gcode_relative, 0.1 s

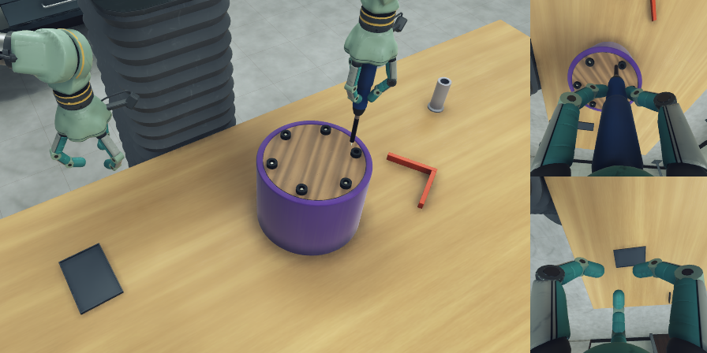R 428 -287 287, 0 0 -100, 82 -58 0, 44, tips 0 -30 133, 26 15 133, -26 15 132. L 590 207 356, 3 -3 -100, 71 71 0, 21, tips 0 18 146, 20 -13 147, -11 -6 145. Base. Camera 1130 -340 973, -56 34 -76, 51 86 0

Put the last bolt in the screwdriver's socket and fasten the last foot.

T2 G91 G1 X4.1 Y0.2 Z-0.9 A0.0 B0.0 C0.0 S6.1
